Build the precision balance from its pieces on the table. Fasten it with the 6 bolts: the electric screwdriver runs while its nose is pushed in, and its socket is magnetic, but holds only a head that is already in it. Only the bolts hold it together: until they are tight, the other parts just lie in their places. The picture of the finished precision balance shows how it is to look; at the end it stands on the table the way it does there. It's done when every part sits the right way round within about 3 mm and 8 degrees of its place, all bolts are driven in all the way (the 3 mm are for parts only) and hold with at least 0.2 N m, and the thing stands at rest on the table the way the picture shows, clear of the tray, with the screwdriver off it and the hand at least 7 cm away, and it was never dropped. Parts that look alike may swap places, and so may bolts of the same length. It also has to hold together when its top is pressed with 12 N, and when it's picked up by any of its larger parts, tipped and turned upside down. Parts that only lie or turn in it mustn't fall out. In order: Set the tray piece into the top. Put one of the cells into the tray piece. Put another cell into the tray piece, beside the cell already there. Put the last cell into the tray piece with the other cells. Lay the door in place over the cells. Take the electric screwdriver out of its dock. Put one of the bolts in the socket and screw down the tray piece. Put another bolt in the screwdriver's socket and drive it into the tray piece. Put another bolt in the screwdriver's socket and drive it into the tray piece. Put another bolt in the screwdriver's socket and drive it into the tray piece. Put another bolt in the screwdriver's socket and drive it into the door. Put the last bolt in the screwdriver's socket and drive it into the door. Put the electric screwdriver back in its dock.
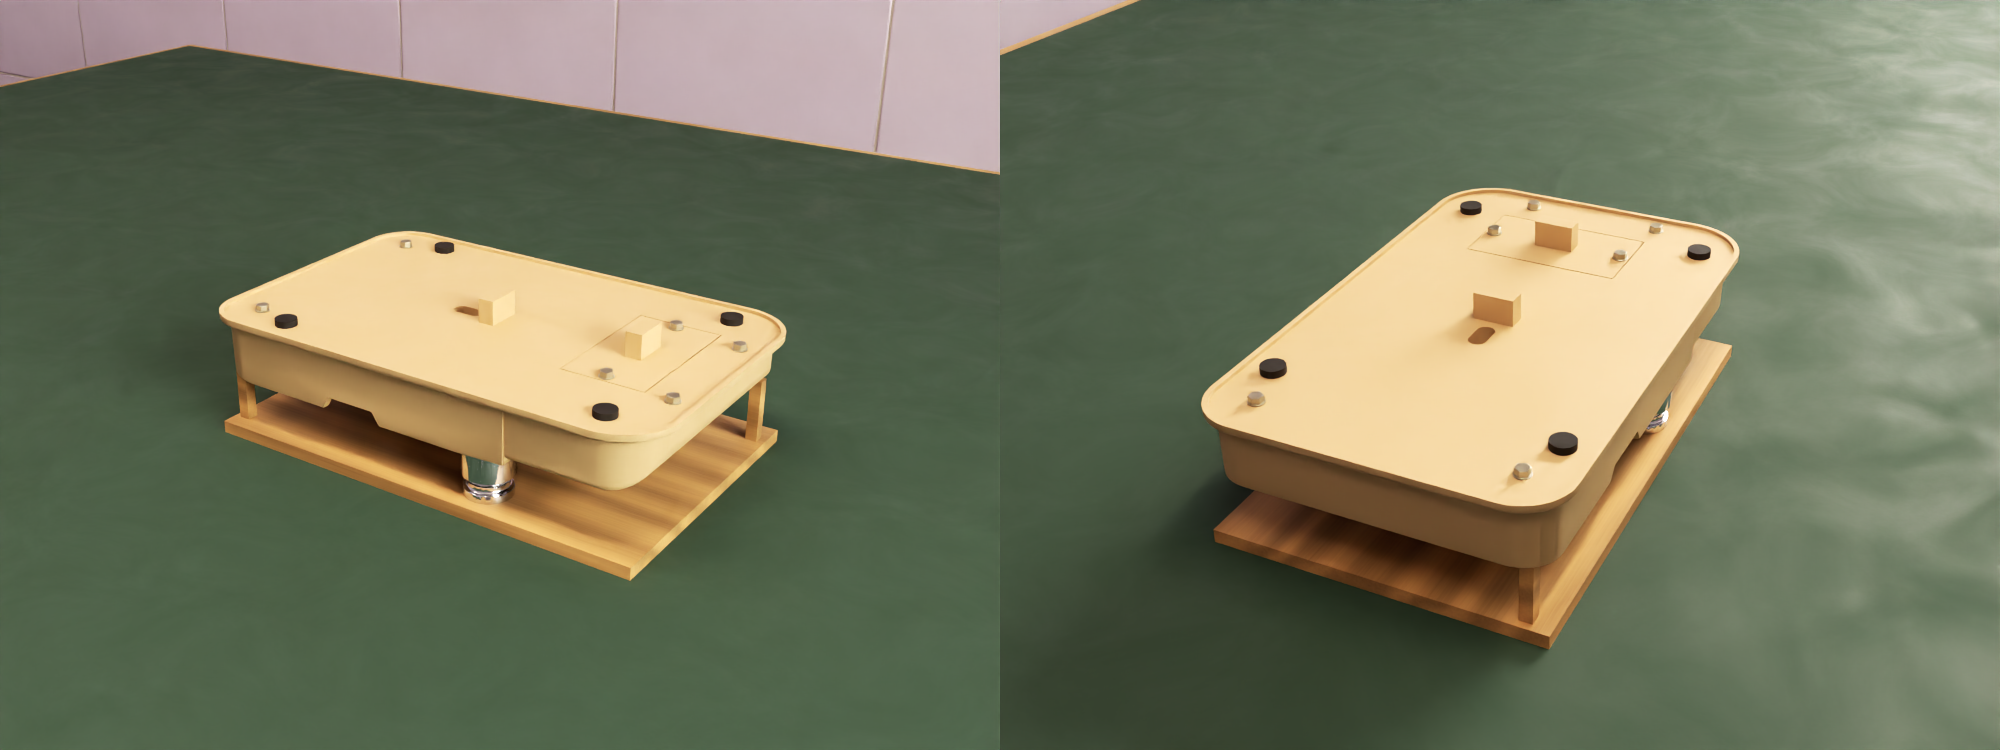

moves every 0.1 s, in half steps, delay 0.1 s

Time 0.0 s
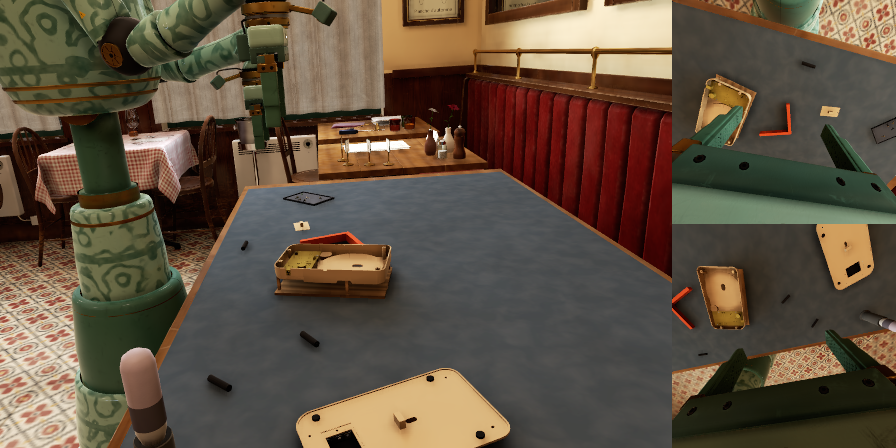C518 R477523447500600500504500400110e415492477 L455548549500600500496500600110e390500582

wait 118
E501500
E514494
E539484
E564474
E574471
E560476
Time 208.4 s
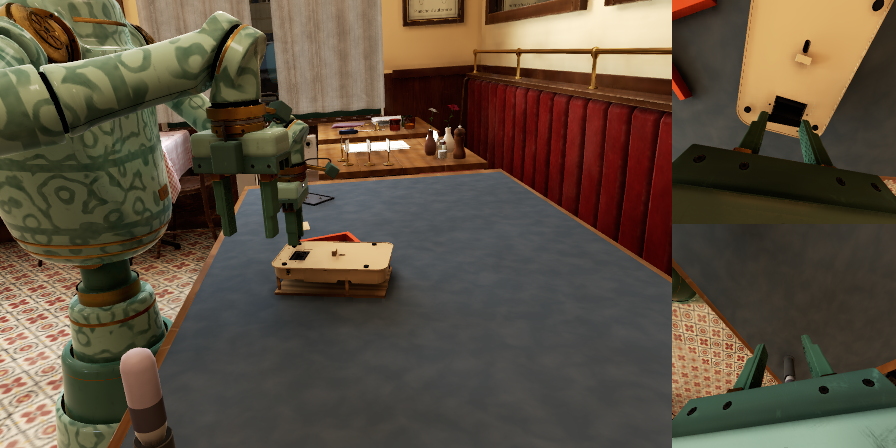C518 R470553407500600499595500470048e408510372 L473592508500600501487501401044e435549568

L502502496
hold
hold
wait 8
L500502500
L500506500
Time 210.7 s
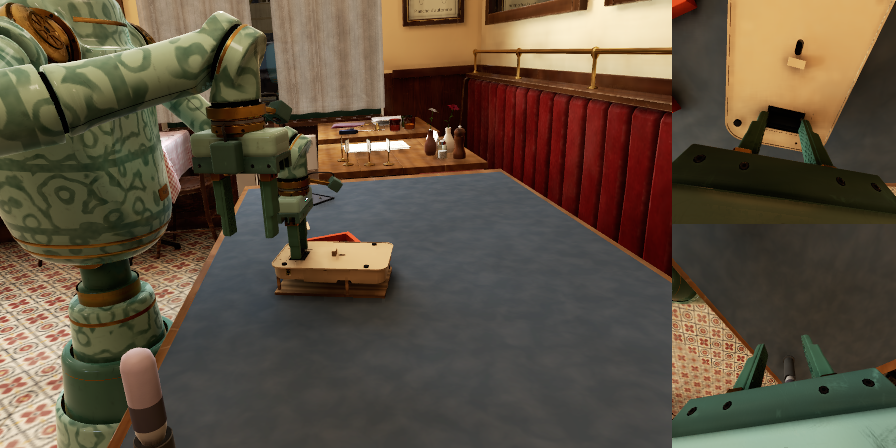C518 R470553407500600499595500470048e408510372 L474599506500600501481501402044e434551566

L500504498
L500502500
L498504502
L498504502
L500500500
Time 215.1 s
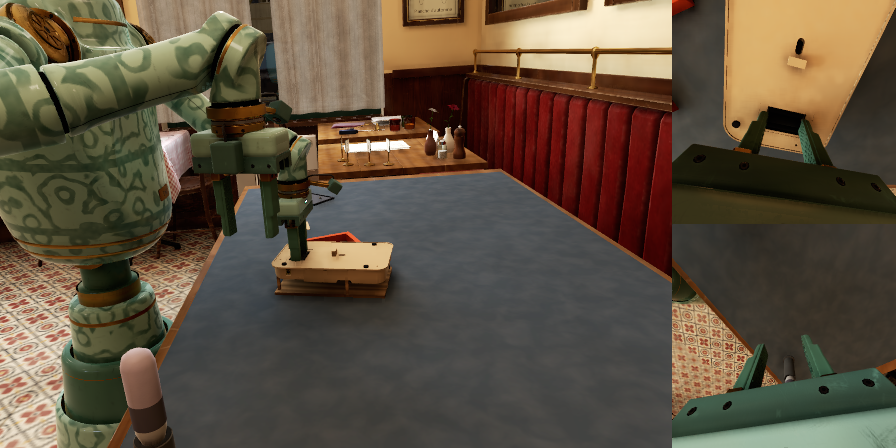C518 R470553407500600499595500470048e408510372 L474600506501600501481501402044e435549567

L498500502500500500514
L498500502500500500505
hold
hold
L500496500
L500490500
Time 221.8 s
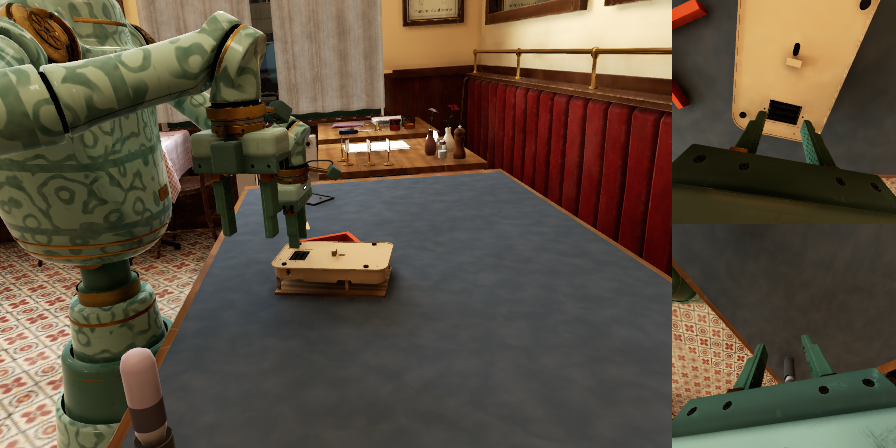C518 R470553407500600499595500470048e408510372 L474593506500600501481501402049e438547568

L495486524500474500503
L496486540498462500500
L495488556500454500491
L495492570500448500500
L494496582500442500489e479502569
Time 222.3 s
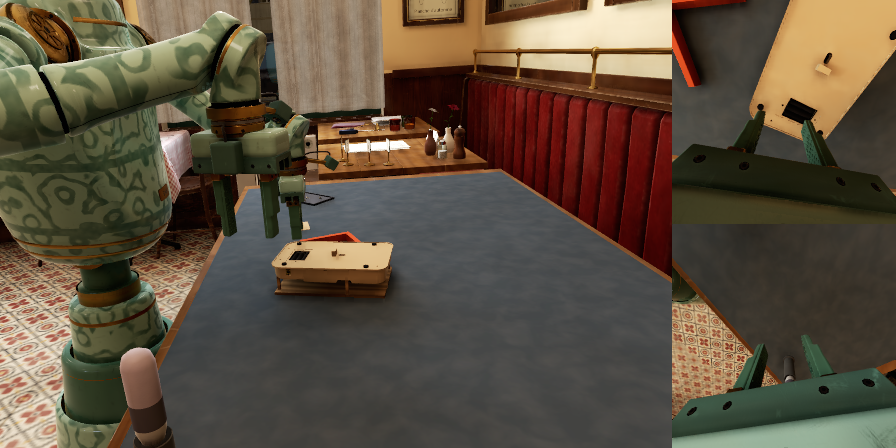C518 R470553407500600499595500470048e408510372 L473590515501600500508500400050e437547576

L494498592500442502500
L495498596500444502496
L495502600500446500500
L493506602500448500496e456494574
L491510604500450502500
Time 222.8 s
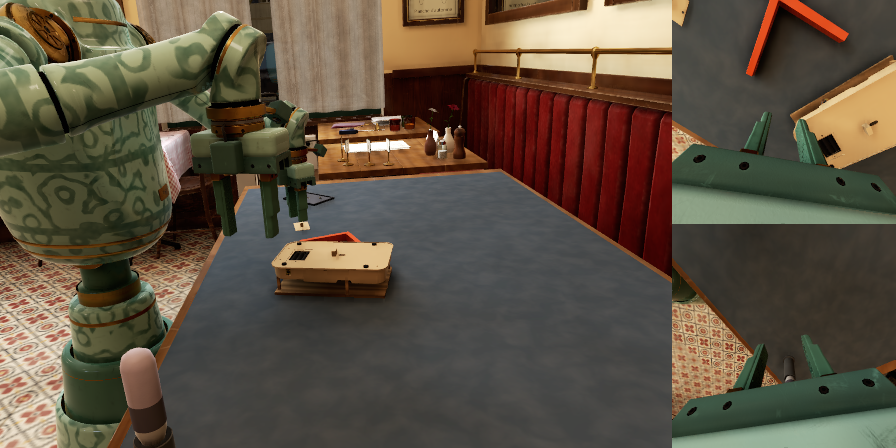C518 R470553407500600500595500470048e408510372 L472589536501600500553499415035e430546597

L489512602500452502497
L491516604502450500500
L491518604502450500496
L491518604500450500500e448486552
L493516602500448500500
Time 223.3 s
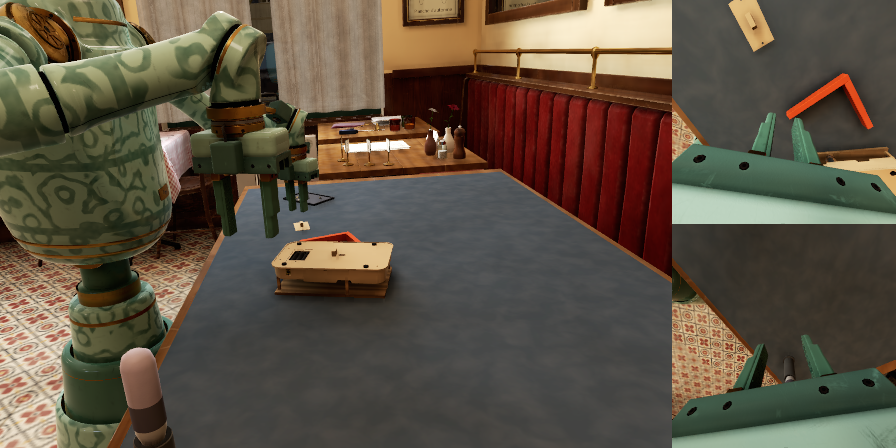C518 R470553407500600500595500470048e408510372 L470593565501600500586499450024e416542616

L491520598500446500500
L492524592500446500500
L494526580500454500500
L497526564502462500500
L498526548502472500500
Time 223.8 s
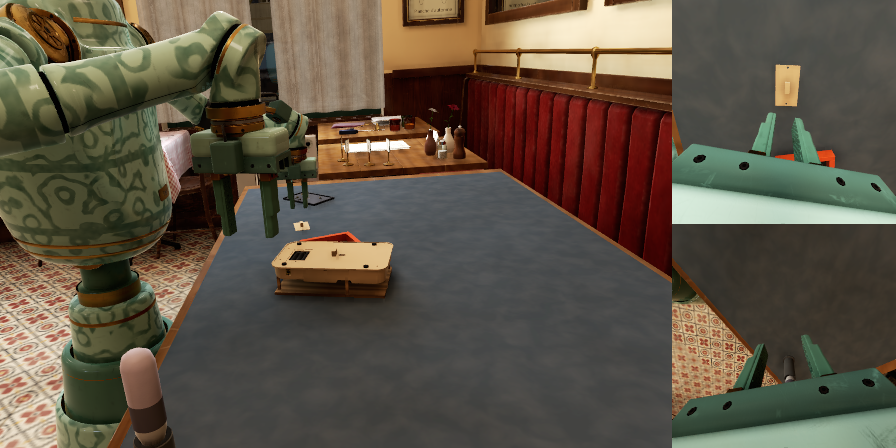C518 R470553407500600499595500470048e408510372 L468600593501600500600499501024e404537626

L498522536500482500500
L499512520500490500500
hold
hold
L498500498
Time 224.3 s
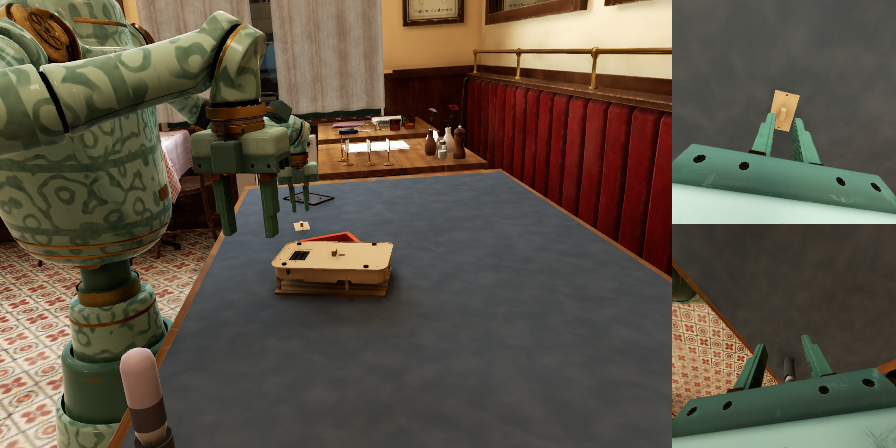C518 R470553407500600499595500470048e408510372 L468604601500600500599500517024e401537628

hold
hold
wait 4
L500504500
L500514496
L498524494500502500500
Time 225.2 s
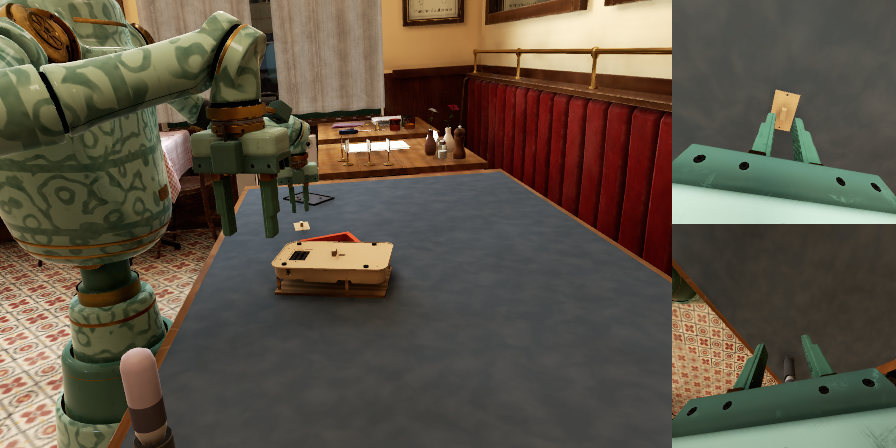C518 R470553407500600499595500470048e408510372 L468605601500600500599500517024e401537627

L498530496
L498530498
L498528498
L500520498
L500514500
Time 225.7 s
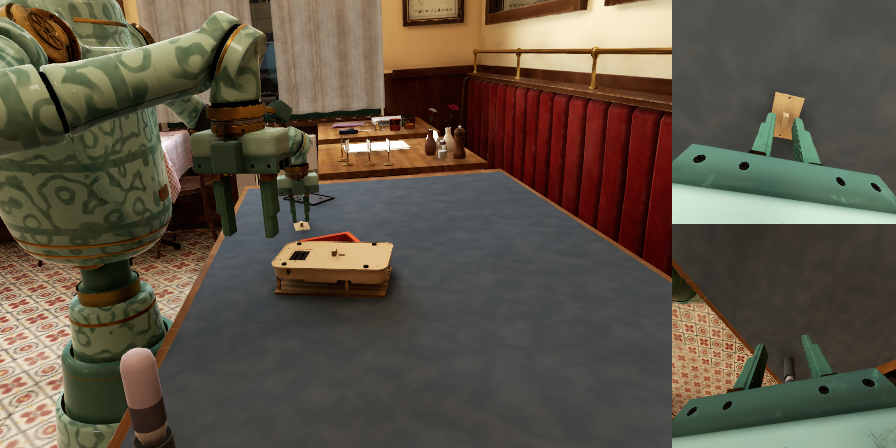C518 R470553407500600499595500470048e408510372 L467612600500600500599500516024e401541625

L500508500
L500502500
hold
hold
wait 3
L500500500500500500476
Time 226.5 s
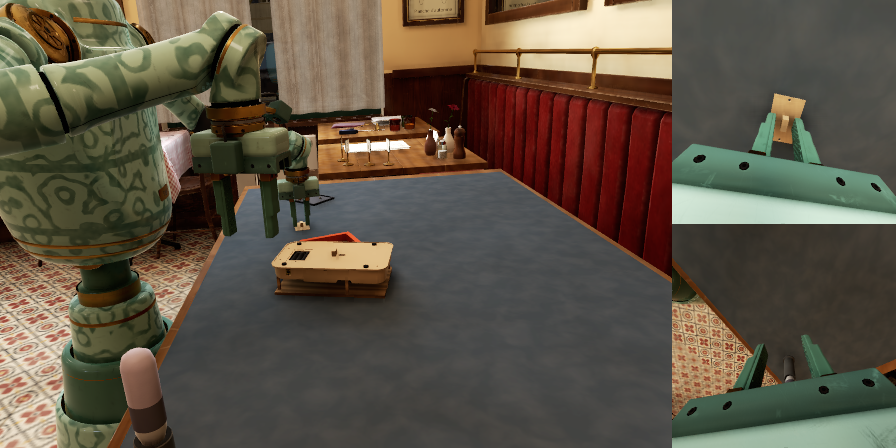C518 R470553407500600499595500470048e408510372 L468614600500600500599500516024e402542624

hold
hold
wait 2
L498496500
L500492500
L500484500
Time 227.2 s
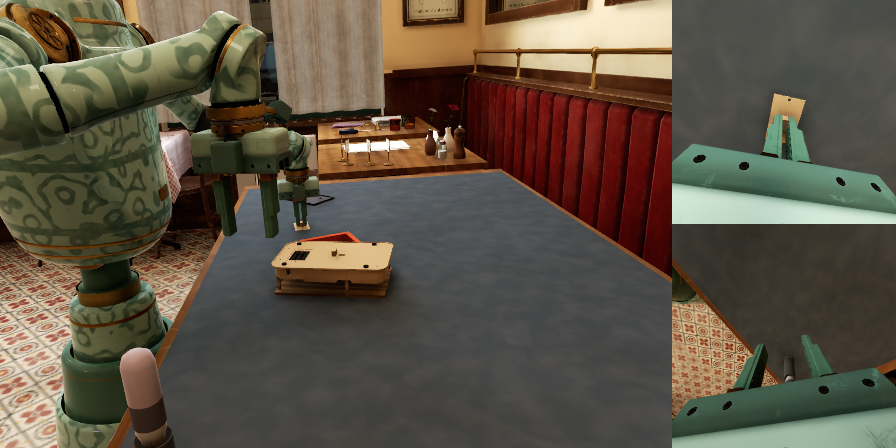C518 R470553407500600499595500470048e408510372 L468614600500600500599500516007e402541624

L502474500
L502470498e498494504
L500474498
L498484500
hold
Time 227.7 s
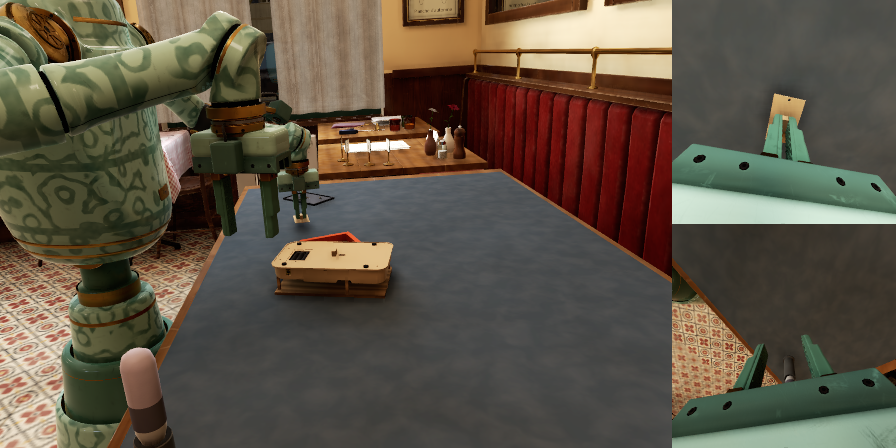C518 R470553407500600499595500470048e408510372 L468608599500600500599500516007e401540625

L500498500
hold
hold
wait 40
L503490488500502500500
L503478470500506500500
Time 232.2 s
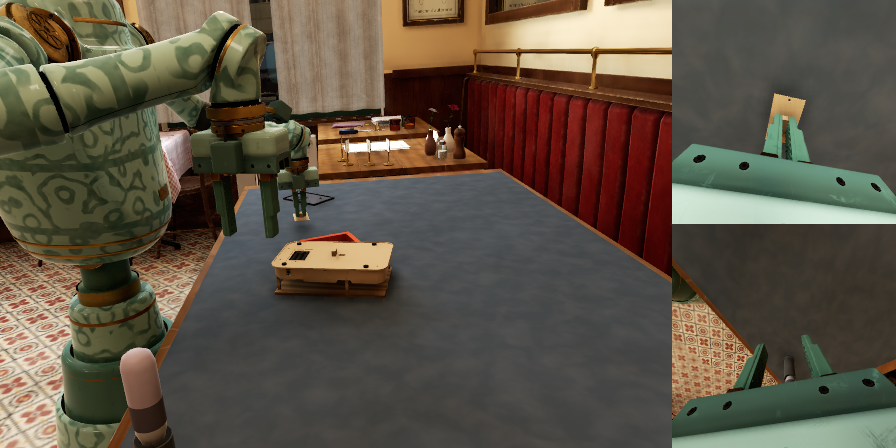C518 R470553407500600499595500470048e408510372 L468607599500600500599500516007e402539625

L504470450500508500500
L503468434500510500500
L502466420500512500500
L502464408498512500500
L503468400498512500500
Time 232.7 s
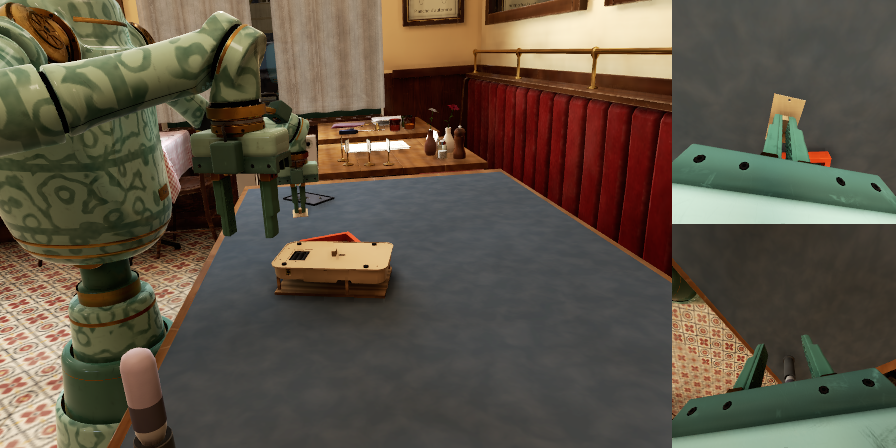C518 R470553407500600499595500470048e408510372 L469600585501600501600499508007e407540622

L505474396500510500500
L509480394500510502500
L511482392500510502500e555522433
L513484396500510500500
L513484396498510498500
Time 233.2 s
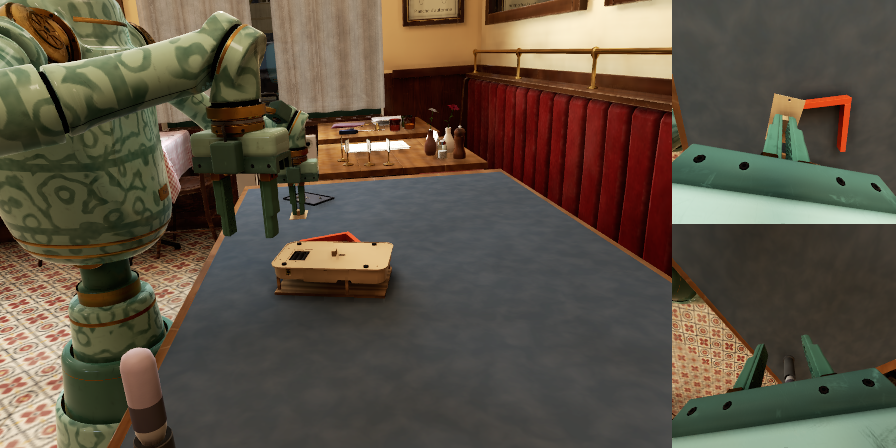C518 R470553407500600499595500470048e408510372 L470594559500600500600500498007e421545609

L509486394498510498500
L505492394500510500500
L503496396500510500500e536506414
L503498400498512500500
L502502408498510498500
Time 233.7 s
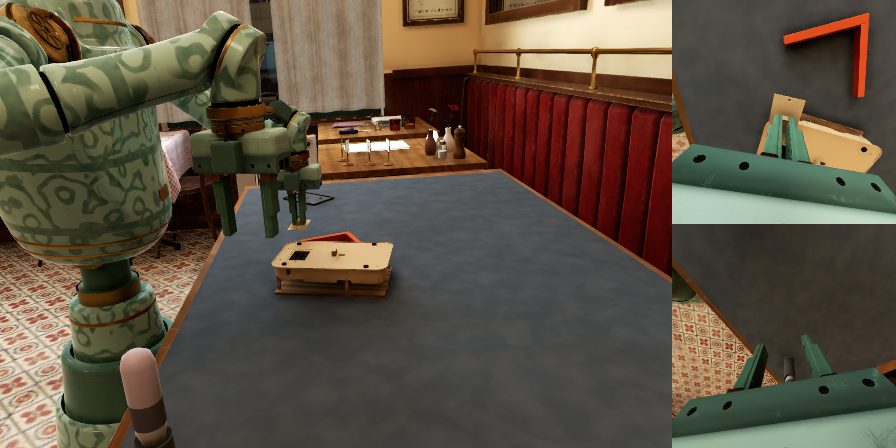C518 R470553407500600499595500470048e408510372 L473591528500600500599500488007e434547587

L504508418500508498500
L505510436500506500500
L504510454498506500500
L501506474
L500502492
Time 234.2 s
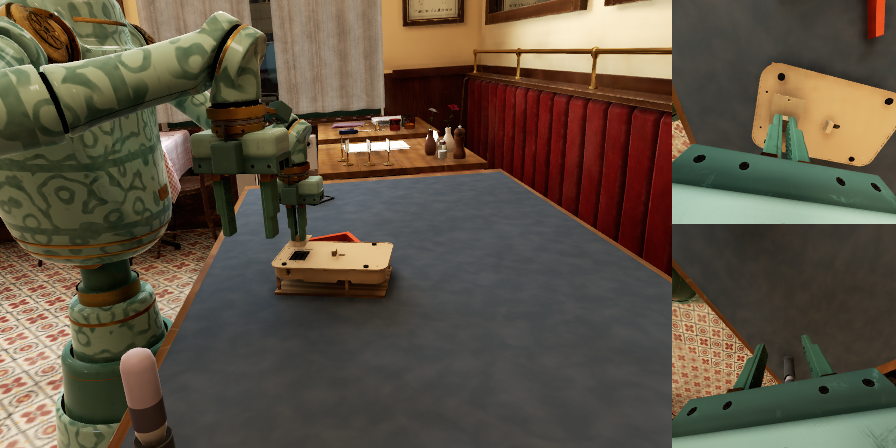C518 R470553407500600499595500470048e408510372 L474593508500600500598500480007e438547570

hold
hold
hold
hold
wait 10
L498502500
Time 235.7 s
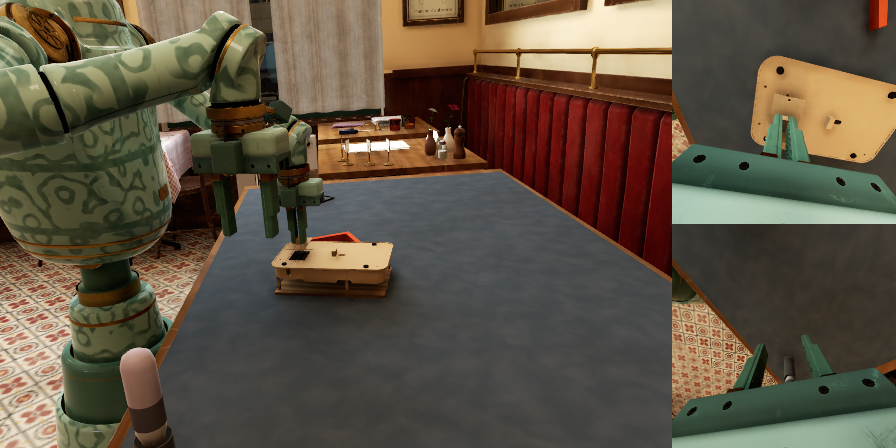C518 R470553407500600499595500470048e408510372 L475593507500600500598500480007e438547569

L498506500
L498508500
L498510500
L498510500502500498500
L500510500
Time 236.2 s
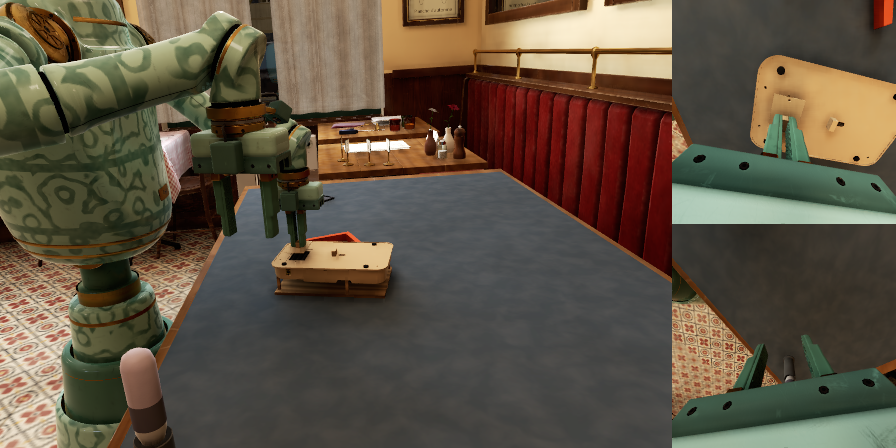C518 R470553407500600499595500470048e408510372 L474595507500600500598500480007e437547569

L500508500
L498508500e492508494
L498508500
L498510500
L500508498
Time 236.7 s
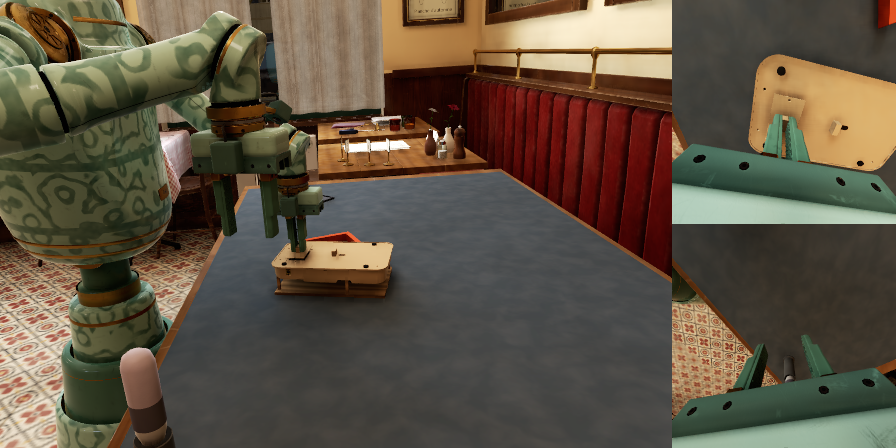C518 R470553407500600499595500470048e408510372 L474598506501600501598499480007e436549568

L500506498
L500504498
L498504500
L500504500
L500500500
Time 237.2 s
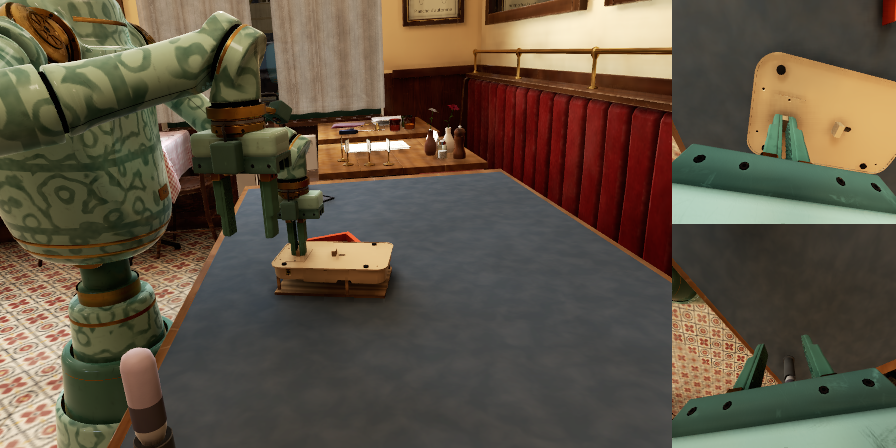C518 R470553407500600499595500470048e408510372 L474599506501600500598499480007e435549567

hold
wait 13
L498500500
hold
L498500498
L498502498
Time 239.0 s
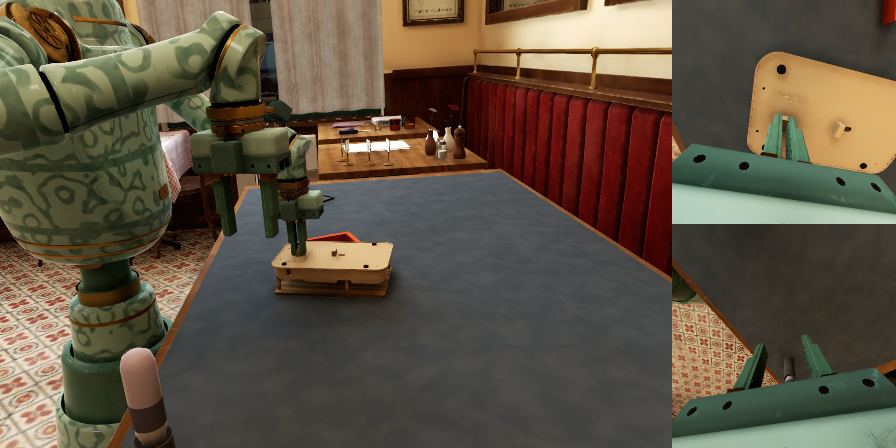C518 R470553407500600499595500470048e408510372 L474599506501600500598499480007e435549567

L498502502
L496502506
L500502508
L504502506
L504502506
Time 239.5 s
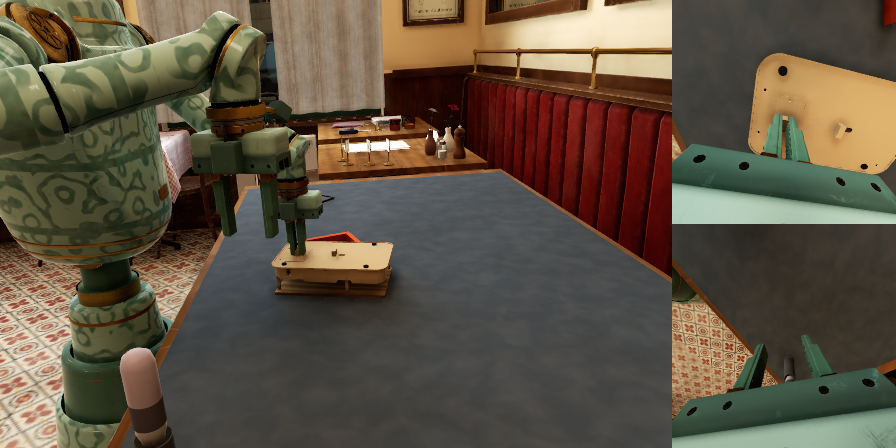C518 R470553407500600499595500470048e408510372 L474599506501600500598499480007e435549567

hold
L502502500
L504502498
hold
L502500498
L500500498
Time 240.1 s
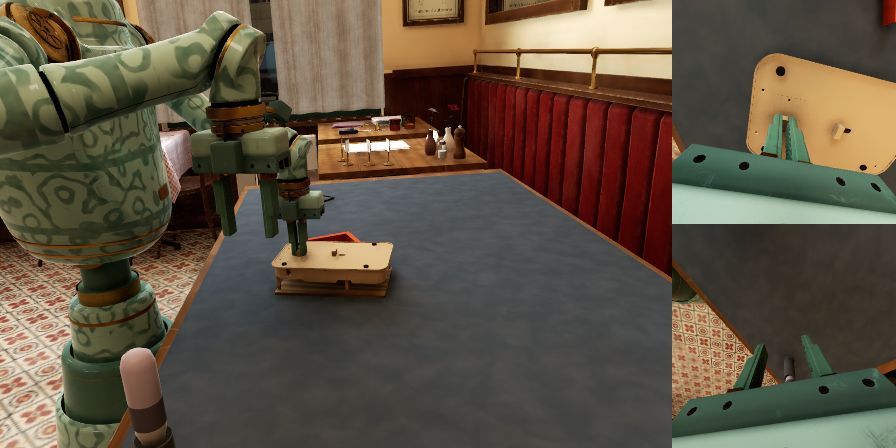C518 R470553407500600499595500470048e408510372 L474600506501600501598500480007e435549567

L496500498500500500500
hold
L494502500
L496502500
L498500500
hold
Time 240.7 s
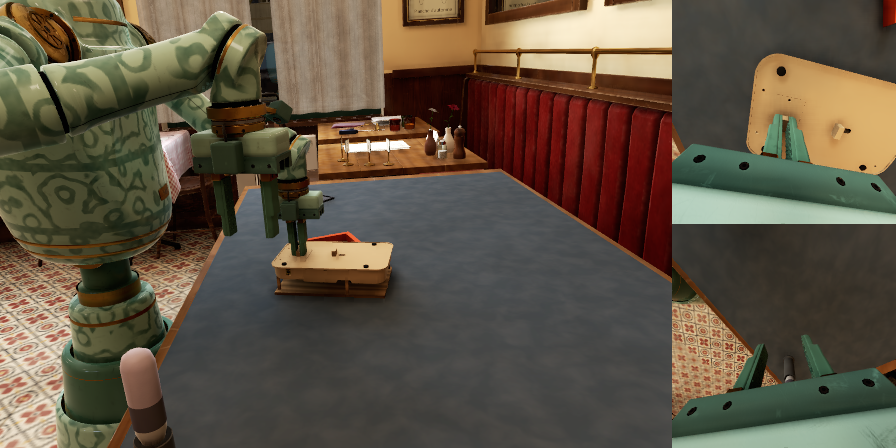C518 R470553407500600499595500470048e408510372 L474600506501600500598499481007e435549567

hold
hold
hold
Le527470517
hold
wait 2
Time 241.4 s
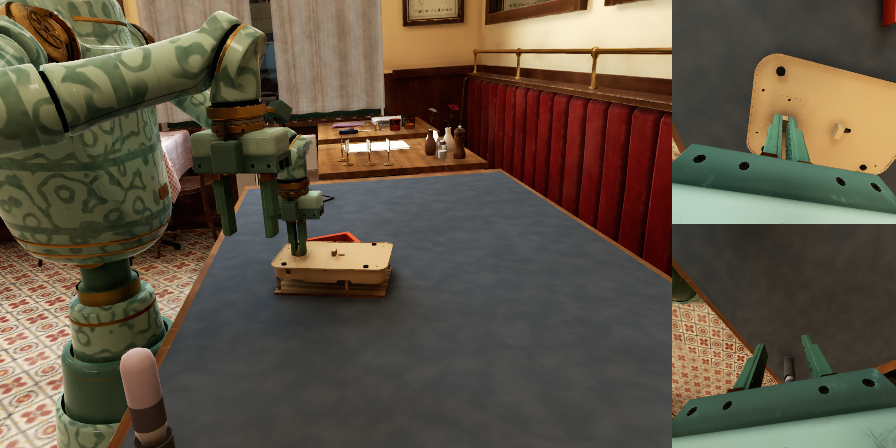C518 R470553407500600499595500470048e408510372 L474600506501600501598499480007e439545569

hold
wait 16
L498500500500500500515
hold
hold
hold
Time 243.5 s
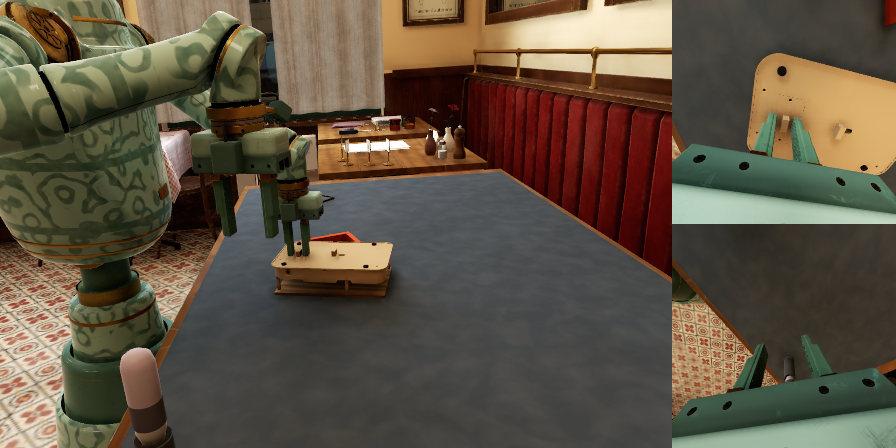C518 R470553407500600499595500470048e408510372 L474600506501600501598499480022e439546569

L500496500
L500492500
L500486500
L500478500
L500472502
L500472502
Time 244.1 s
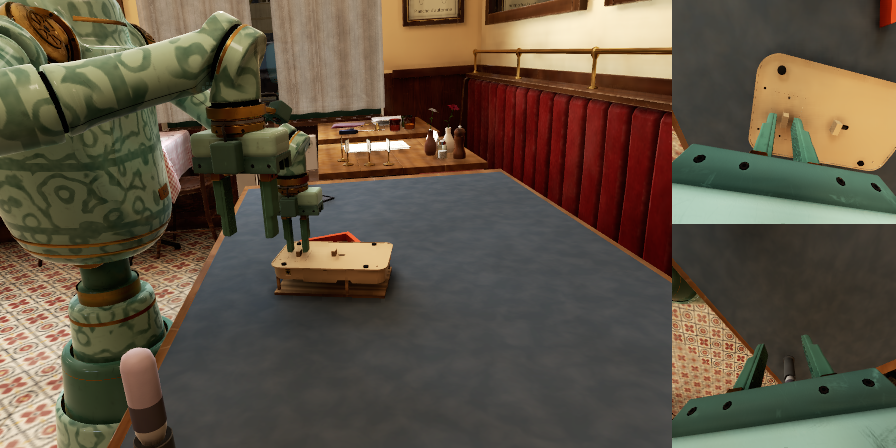C518 R470553407500600499595500470048e408510372 L474598506501600500598499480022e439545570

L500476500
L500486500
hold
hold
hold
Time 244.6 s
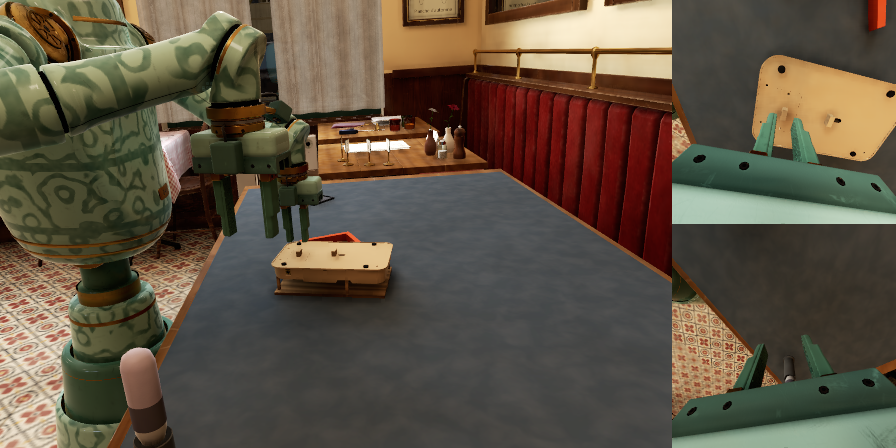C518 R470553407500600499595500470048e408510372 L474592506501600501598499480022e441543570

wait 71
R502496492 L500492508500496500500
R509490474 L497478524500488500500
R516482453500500500503 L494468542500480500500
R521478437 L491464556500474500500
R524482421500500500503 L491458572500472500500
